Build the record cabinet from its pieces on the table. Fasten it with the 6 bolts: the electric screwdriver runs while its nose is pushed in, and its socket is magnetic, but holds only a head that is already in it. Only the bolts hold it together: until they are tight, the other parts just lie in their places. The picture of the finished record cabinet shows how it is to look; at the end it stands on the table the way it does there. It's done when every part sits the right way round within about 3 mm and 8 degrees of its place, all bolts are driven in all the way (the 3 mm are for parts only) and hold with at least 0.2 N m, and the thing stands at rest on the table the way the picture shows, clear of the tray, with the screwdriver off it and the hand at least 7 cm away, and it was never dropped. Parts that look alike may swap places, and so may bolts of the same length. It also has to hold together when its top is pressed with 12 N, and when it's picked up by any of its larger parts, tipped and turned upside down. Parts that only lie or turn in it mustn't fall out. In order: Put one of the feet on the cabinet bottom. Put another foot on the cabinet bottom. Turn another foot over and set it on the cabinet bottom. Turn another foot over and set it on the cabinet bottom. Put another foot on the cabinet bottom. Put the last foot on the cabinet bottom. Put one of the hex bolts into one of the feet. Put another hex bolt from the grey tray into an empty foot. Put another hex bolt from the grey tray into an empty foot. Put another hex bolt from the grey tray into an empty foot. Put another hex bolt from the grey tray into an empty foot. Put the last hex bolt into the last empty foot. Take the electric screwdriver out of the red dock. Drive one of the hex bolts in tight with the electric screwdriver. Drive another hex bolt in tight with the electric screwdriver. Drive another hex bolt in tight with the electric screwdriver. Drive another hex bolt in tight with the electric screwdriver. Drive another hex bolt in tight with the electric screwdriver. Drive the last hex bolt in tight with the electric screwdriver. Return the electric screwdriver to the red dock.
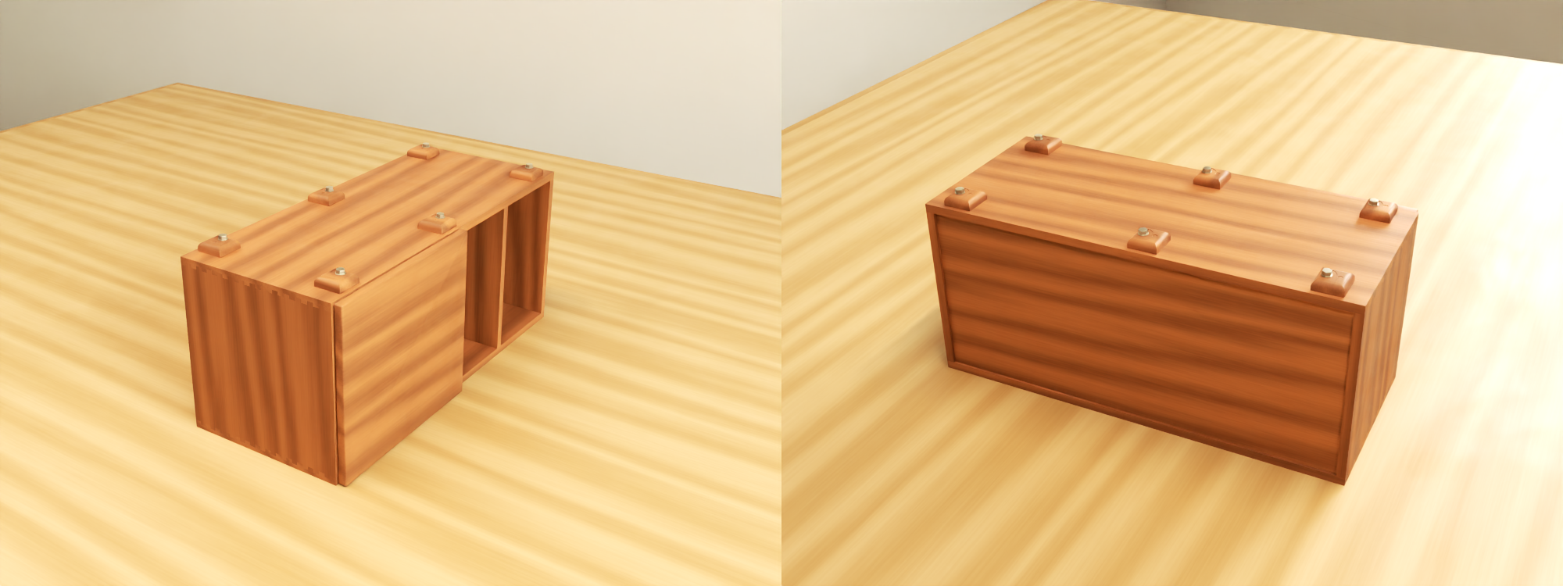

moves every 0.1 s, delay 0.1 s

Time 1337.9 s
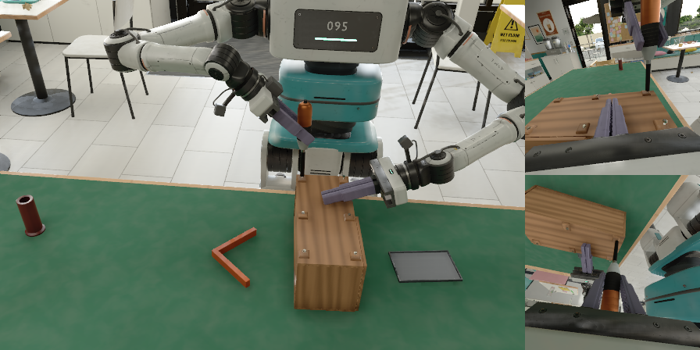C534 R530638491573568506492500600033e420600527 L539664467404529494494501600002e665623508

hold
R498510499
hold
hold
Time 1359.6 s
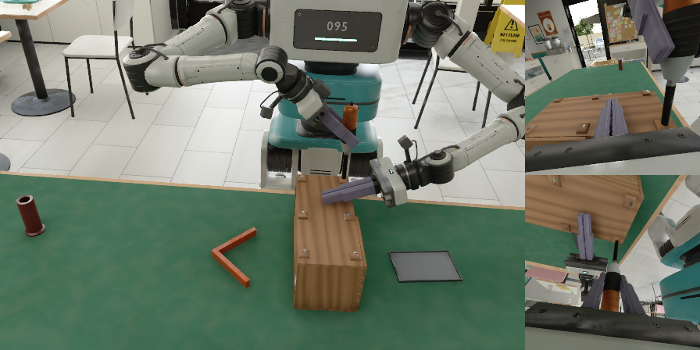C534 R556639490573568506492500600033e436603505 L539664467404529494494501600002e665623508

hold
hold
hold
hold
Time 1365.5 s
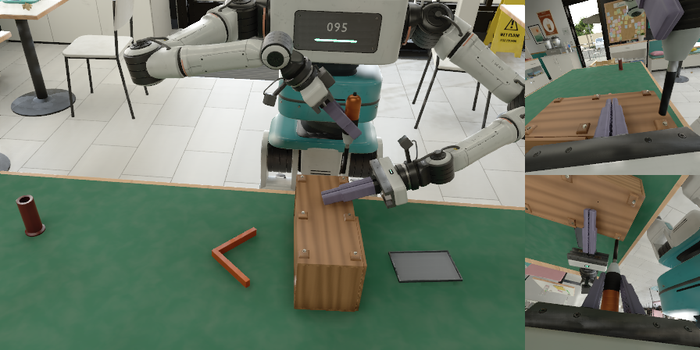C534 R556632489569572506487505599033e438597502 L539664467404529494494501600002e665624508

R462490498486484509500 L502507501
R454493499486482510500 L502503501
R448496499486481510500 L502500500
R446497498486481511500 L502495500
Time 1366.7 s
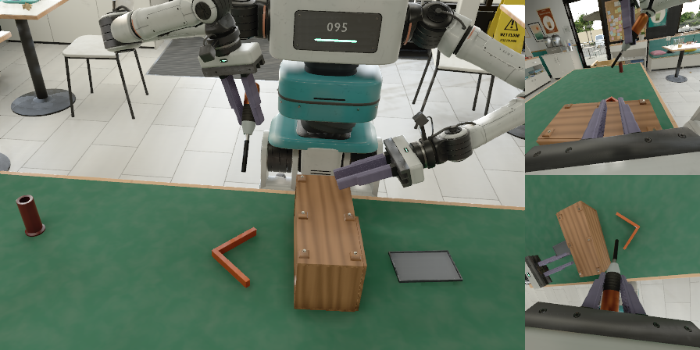C534 R494626485527596501412525539033e419587527 L547649467405531494493500600038e672611510

R446503497495478512500 L514477501
R445502497496478513500 L510483501
R445502497497477513500 L507487501
R444502497498477513500 L505491501
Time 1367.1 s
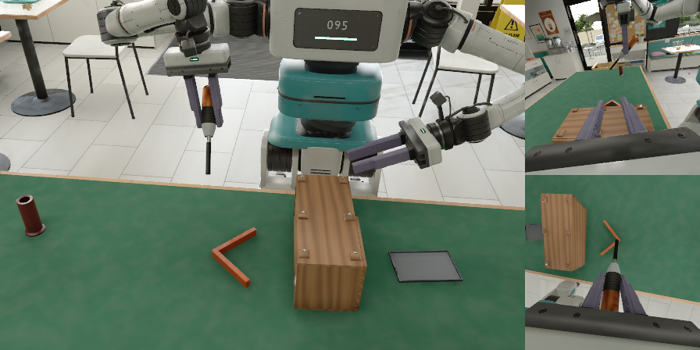C534 R470627483510599499401510506033e415587536 L553639468405532494493500600040e677604515

R444501498499477513500
R444501498500478512500
R445502498500478513500
R446503498501478513500
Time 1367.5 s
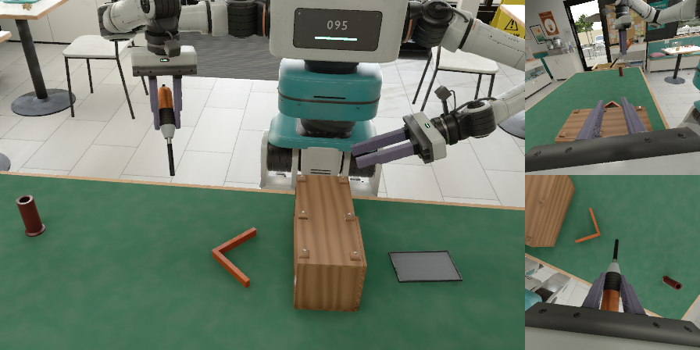C534 R447628482493600497405493471033e413587544 L554636468405531494493500600040e677603516

R446503498503478513500 L500500500
R445504498504478513500
R445505497504478514500
R446505497505478514500
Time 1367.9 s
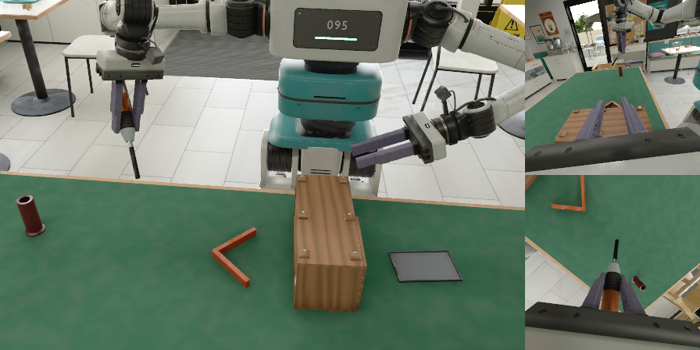C534 R423630480476597495423478441033e412587551 L554636468405531494493500600040e677603516

R447505498506478514500
R447506498507479514500
R447506498508480514500
R447506499509480514500
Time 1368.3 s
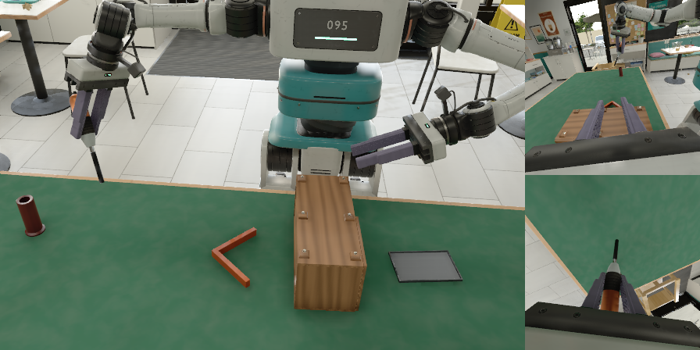C534 R400632479459591493452472417033e411587557 L554636468405531494494500600040e677603516

R447506499509480514500
R447507498510480514500
R447508498511481514500
R449511497512482514500
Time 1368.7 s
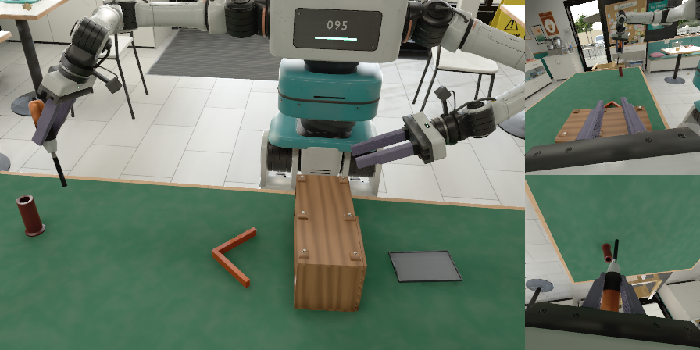C534 R377636479444583490484478404033e411587561 L554636468405531494494500600040e677603516

R452518498512484513500
R462527498510486512500
R479538499507490509500
R494544500505494506500
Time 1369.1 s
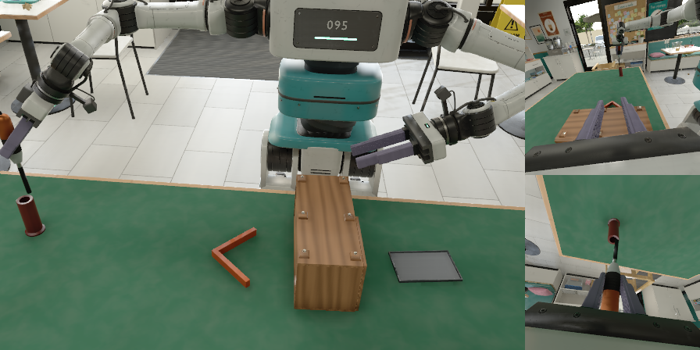C534 R357644478432573489511495401033e411589560 L554636468405531494494500600040e677603516

R500543500
R500538499
R501528499
R501519500500499500500
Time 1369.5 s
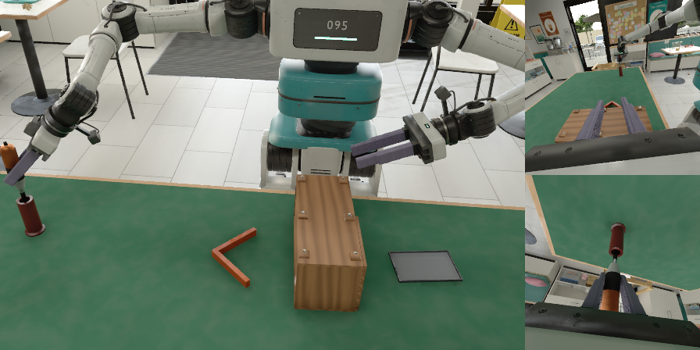C534 R355663477429570488516500401033e411592557 L554636468405531494494500600040e677603516

R501513500
R500509500
R500506500
R501504500
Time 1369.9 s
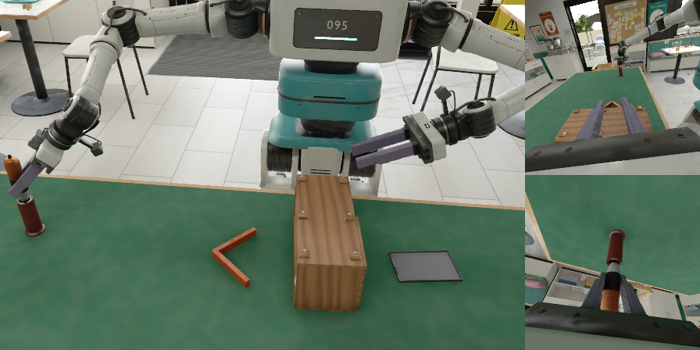C534 R355670477429570488517500401033e411594556 L554636468405531494494500600040e677603516

R501503500
R501503500
R501502500
R501502500
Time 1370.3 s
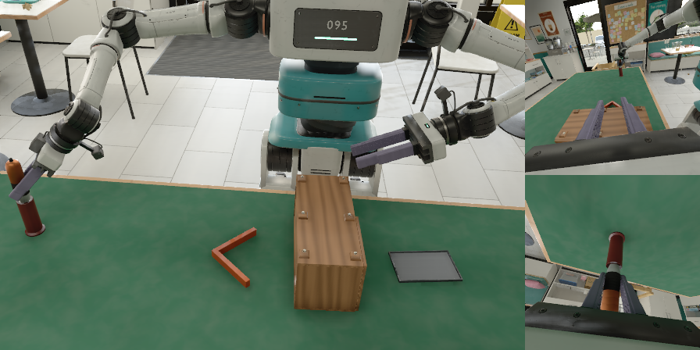C534 R355672477429570488517500401033e412594555 L554636468405531494494500600040e677603516

hold
R501501500
R501501500
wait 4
R501501500500500500529
hold
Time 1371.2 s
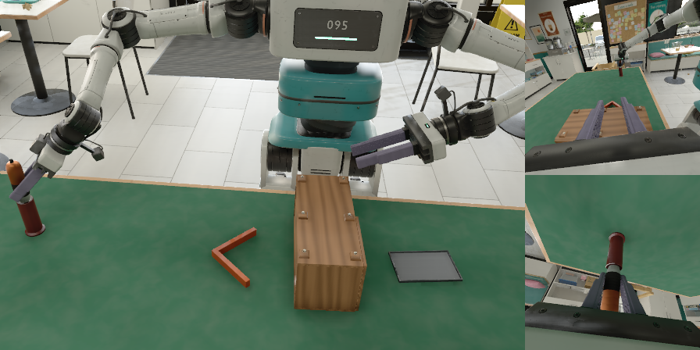C534 R355672477429569488517500401033e412595555 L554636468405531494494500600040e677603516

R502499500
R505495500
R508489502
R513485503
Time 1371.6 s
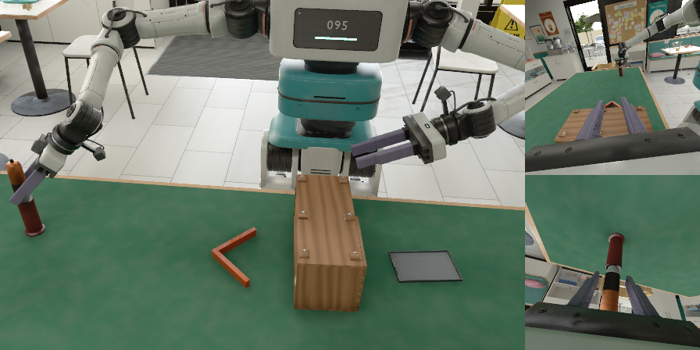C534 R356672477429569488517500401062e412594555 L554636468405531494494500600040e677603516

R515483503
R515484503
R514487503
R511490502
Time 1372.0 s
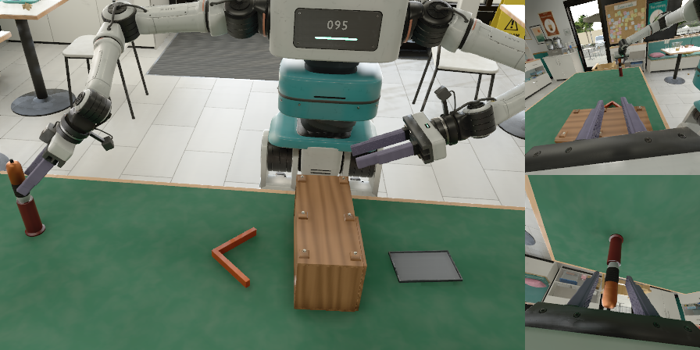C534 R363665479429569488517500401062e411592559 L554636468405531494494500600040e677603516

R506493501
hold
hold
R500500500
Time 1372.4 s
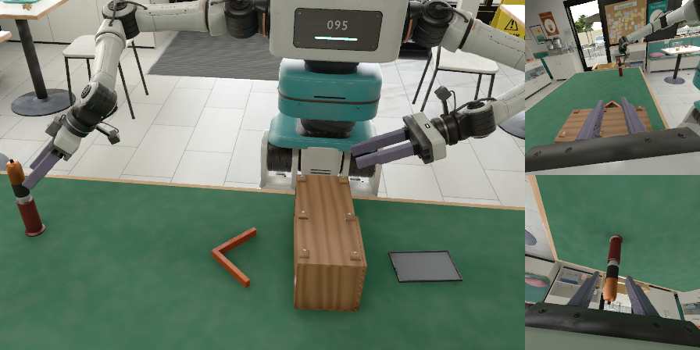C534 R366662479429569488517500401062e411591560 L554636468405531494494500600040e677603516

hold
hold
hold
hold
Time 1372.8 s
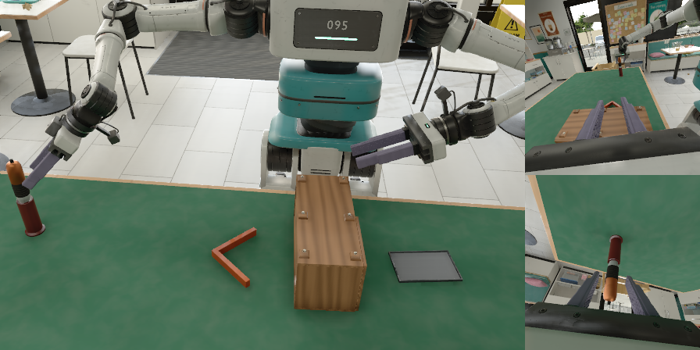C534 R366662479429569488517500401062e411591560 L554636468405531494494500600040e677603516

hold
hold
hold
hold
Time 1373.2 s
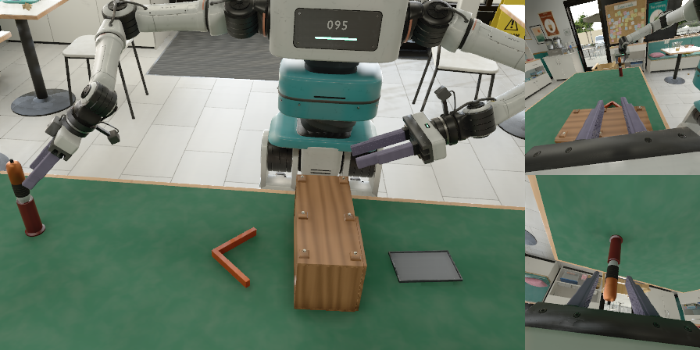C534 R366662479429569488517500401062e411591560 L554636468405531494494500600040e677603516

done
